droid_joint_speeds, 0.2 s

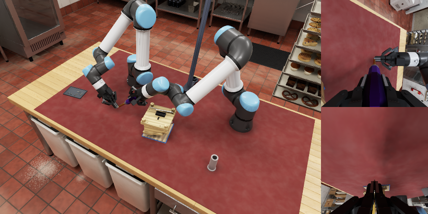R joints -33 -3 139 112 57 49, 417 -336 79, -1 65 -76, -100 0 1, 1. L joints 36 20 107 157 55 46, 420 -177 208, 1 -71 -71, 0 -71 71, 30. Camera 1221 484 1143, -62 -36 -70, -52 86 2

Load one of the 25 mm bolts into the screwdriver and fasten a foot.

[0.00, 0.00, 0.00, 0.00, 0.00, 0.00, 1.00, 0.00, 0.00, 0.00, 0.00, 0.00, 0.00, 0.76]
